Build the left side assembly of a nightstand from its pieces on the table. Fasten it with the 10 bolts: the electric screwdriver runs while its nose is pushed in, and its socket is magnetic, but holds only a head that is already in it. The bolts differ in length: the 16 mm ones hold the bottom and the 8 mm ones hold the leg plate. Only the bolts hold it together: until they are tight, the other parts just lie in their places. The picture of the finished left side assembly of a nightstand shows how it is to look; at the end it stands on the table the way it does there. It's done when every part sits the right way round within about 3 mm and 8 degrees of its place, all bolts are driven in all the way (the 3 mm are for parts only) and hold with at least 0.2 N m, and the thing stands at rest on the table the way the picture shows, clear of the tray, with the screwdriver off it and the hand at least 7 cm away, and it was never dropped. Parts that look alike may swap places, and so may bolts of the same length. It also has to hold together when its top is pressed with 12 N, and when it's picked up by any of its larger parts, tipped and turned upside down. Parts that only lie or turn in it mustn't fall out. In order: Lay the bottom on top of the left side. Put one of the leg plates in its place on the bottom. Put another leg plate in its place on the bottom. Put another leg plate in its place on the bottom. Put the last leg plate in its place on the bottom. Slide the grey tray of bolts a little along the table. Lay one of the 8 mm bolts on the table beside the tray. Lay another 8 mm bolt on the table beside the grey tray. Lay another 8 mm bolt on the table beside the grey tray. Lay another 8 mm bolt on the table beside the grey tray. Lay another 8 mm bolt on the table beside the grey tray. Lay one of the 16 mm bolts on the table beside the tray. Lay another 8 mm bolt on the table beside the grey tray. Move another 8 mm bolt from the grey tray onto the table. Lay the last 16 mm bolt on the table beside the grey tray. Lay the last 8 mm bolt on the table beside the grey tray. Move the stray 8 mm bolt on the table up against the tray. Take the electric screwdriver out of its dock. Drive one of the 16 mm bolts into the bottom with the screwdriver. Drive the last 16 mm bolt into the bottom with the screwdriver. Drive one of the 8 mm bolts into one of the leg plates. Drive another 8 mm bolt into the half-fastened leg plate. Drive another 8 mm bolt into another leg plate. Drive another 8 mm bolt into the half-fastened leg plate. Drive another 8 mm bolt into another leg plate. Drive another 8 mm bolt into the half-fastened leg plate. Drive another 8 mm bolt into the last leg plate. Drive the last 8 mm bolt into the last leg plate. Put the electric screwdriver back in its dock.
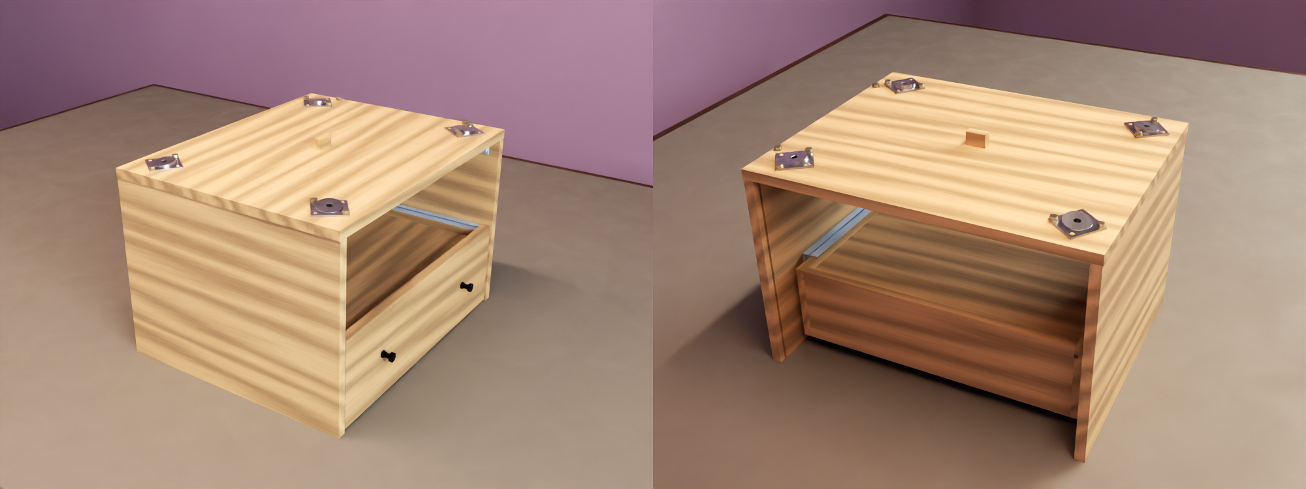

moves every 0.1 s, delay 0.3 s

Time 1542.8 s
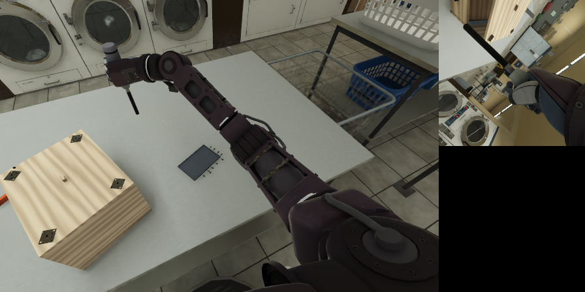C551 R428575380435509575426515434000t530553586i517529560m504528560r493524556l482524555e516586318 E474551

B500476500
Rm500508487 B500484500
B500492500
hold
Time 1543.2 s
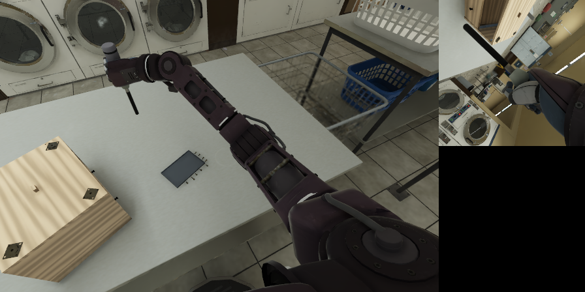C551 R428574379435509575426515434000t530553586i517529560m504528560r492524556l482524555e517586319 E474551

hold
hold
hold
Rm501508487
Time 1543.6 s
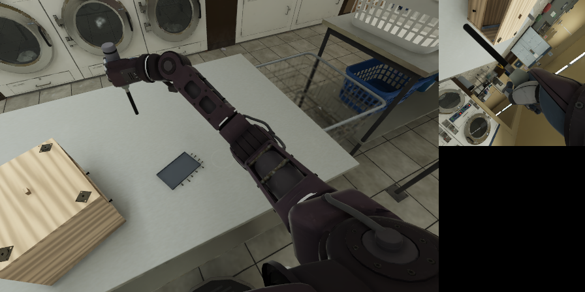C551 R428574379435509575426516434000t530553586i517529560m504528560r492524556l482524555e518586320 E474551

hold
hold
hold
Rr499512490
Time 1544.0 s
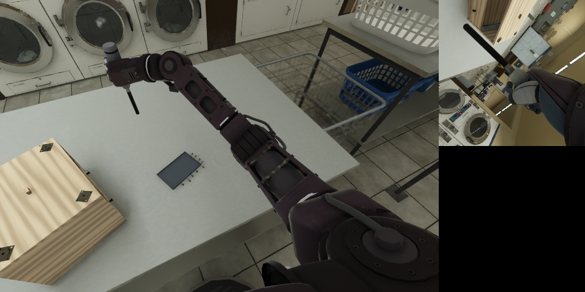C551 R428574380435509575426515434000t530553586i517529560m505528560r492524556l482524555e519586320 E474551

hold
Rm500508487
hold
hold
